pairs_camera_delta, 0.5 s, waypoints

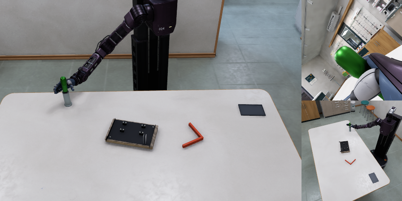R -502 -64 1835, 15 58 -80, -98 -1 -20, 81, tips 13 -10 103, 18 89 104, 3 89 106, -11 89 102, -24 87 86. Base. Camera 1328, 1 -75 -66

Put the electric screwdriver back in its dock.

position x=-10 y=-37 z=+49 rotation rx=-0.1 ry=+0.0 rz=+0.0 thumb thumb_x=+0 thumb_y=-1 thumb_z=+0 index index_x=+0 index_y=+1 index_z=+0 middle middle_x=+0 middle_y=+1 middle_z=+0 ring ring_x=+0 ring_y=+1 ring_z=+0 little little_x=+0 little_y=+2 little_z=+0 | base forward=+0 left=+0 turn_left=+0.0
